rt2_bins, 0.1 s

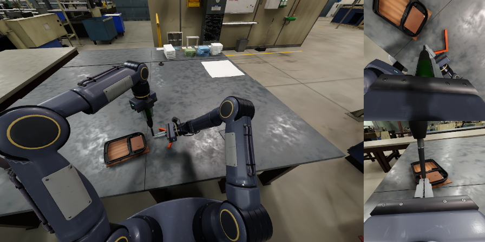R 505 71 101, 1 97 -24, 100 -1 0, 2. L 505 83 270, -1 0 -100, 70 -72 -1, 30. Base. Head -9 46. Camera 53 -13 686, 68 -11 -72, -16 -99 0

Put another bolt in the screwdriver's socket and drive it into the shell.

0 128 128 128 128 128 128 255 127 128 128 128 128 142 254 128 128 128 128 128
